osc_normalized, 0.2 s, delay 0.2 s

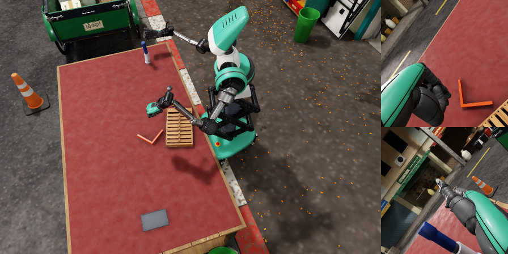R 620 -493 187, 50 86 3, 86 -50 3, 0, tips 64 96 80, 23 80 105, 5 84 111, -13 78 105, -32 68 91. L 541 350 262, 0 0 -100, -96 26 0, 0, tips 21 -44 80, 17 -47 124, 6 -43 74, -9 -40 66, -23 -39 60. Base. Camera 358 1354 1579, -2 -56 -83, -100 6 -2

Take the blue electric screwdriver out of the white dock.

[0.151, 0.129, 0.006, 0.000, 0.000, 0.000, 1.00, 0.000, 0.000, 0.000, 0.000, 0.000, 0.000, 0.000, 0.000, 0.000, 0.000, 0.000, 0.000, 0.000, 0.000, 0.000, 0.000, 0.000, 0.000, 0.000, 0.000, 0.000, 1.00, 0.000, 0.000, 0.000, 0.000, 0.000, 0.000, 0.000, 0.000, 0.000, 0.000, 0.000, 0.000, 0.000, 0.000, 0.000, 0.000, 0.000, 0.000]
